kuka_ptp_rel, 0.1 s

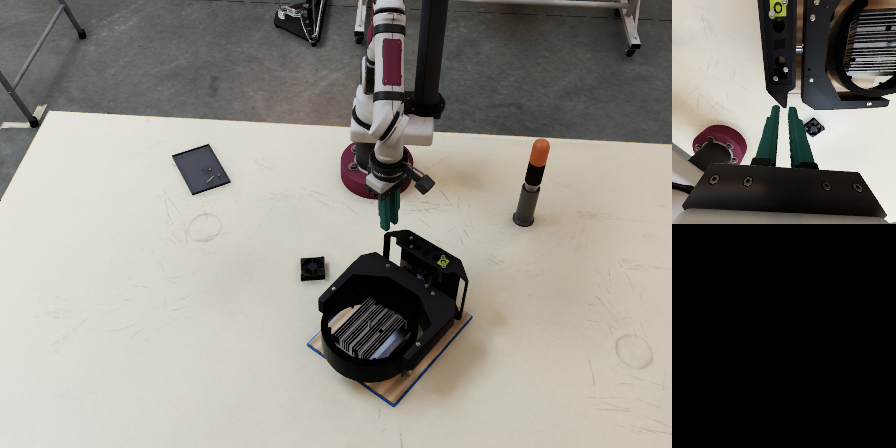R joints -4 12 119 -12 60 117, 315 36 178, -3 5 -100, 75 -66 -6, 12. Camera 1338 30 1267, -68 -6 -73, -9 100 0

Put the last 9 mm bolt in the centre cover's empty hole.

PTP_REL {A1 3.69, A2 -0.55, A3 2.32, A4 0.50, A5 -1.49, A6 -9.40}
GRIP(13.6)
